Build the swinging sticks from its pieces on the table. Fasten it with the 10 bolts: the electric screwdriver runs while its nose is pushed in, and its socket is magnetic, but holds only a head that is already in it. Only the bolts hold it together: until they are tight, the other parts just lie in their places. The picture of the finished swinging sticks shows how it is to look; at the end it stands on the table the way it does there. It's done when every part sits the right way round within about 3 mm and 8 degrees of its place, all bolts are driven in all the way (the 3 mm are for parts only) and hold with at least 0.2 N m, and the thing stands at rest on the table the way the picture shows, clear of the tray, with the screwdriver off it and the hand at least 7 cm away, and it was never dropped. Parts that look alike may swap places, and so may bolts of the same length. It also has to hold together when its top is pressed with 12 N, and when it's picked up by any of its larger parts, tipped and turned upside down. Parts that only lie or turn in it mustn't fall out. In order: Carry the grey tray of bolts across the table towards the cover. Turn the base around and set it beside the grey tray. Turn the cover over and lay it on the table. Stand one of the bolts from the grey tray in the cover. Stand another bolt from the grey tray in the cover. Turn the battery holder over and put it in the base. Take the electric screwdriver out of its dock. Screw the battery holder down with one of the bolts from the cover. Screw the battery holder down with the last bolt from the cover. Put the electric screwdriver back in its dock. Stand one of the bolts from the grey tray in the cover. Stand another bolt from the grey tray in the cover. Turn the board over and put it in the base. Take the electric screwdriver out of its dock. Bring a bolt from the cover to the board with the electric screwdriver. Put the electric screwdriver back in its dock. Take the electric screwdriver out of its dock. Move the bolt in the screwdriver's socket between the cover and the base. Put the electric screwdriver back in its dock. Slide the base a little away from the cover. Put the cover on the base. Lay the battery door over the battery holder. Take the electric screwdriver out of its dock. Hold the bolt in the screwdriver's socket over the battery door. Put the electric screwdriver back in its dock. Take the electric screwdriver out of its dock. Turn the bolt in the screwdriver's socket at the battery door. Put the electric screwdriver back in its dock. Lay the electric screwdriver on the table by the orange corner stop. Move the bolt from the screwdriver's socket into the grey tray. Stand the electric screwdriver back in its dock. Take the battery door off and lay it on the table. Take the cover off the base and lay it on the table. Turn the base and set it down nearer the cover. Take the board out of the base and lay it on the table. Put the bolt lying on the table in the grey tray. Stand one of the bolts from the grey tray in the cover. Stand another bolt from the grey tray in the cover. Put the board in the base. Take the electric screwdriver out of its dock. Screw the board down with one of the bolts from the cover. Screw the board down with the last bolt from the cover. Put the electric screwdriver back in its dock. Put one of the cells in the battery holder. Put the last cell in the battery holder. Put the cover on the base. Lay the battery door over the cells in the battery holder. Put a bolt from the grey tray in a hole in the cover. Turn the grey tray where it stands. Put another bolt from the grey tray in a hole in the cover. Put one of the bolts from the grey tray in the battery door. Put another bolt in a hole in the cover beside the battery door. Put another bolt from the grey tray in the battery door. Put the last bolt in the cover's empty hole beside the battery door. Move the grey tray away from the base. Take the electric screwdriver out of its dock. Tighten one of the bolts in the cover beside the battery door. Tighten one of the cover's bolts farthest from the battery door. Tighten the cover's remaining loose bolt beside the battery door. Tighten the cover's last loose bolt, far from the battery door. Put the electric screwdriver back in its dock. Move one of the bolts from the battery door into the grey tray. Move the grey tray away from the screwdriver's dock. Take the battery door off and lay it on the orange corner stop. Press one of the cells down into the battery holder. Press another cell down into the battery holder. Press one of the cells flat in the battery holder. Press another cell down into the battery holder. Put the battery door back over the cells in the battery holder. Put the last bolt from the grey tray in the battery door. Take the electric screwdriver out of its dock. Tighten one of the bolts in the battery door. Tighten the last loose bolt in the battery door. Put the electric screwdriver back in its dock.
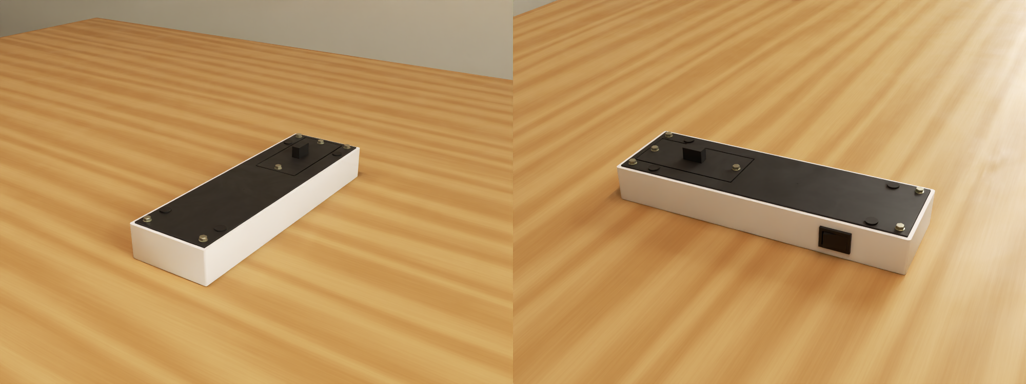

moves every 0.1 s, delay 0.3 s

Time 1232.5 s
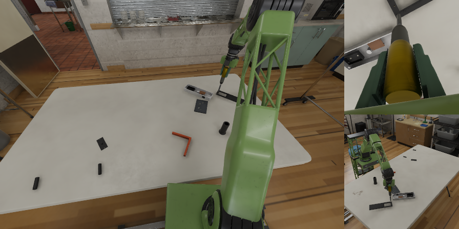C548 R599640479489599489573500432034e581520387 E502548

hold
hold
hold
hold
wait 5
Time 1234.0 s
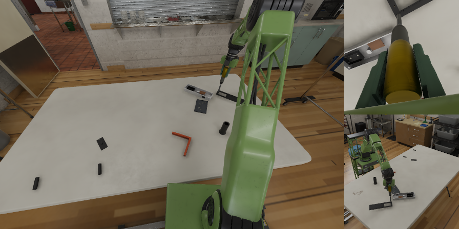C548 R599640479489599489573500432034e581520387 E502548

hold
hold
hold
hold
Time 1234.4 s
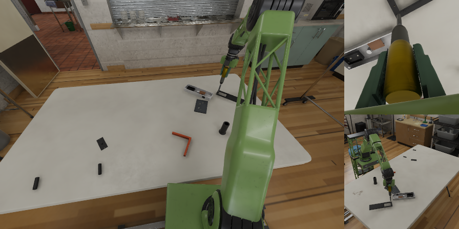C548 R599640479489599489573500432034e581520387 E502548

hold
hold
hold
hold
hold
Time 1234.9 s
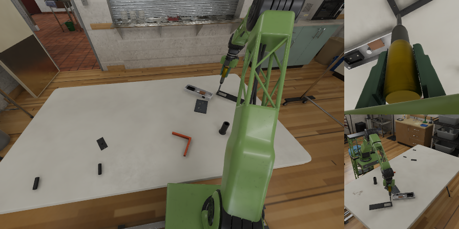C548 R599640479489599489573500432034e581520387 E502548

hold
hold
hold
hold
hold
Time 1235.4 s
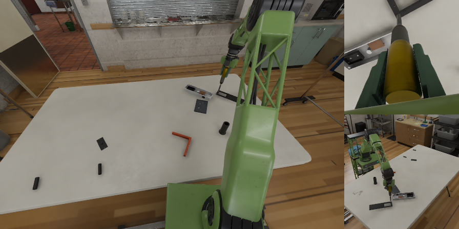C548 R599640479489599489573500432034e581520387 E502548

hold
hold
hold
hold
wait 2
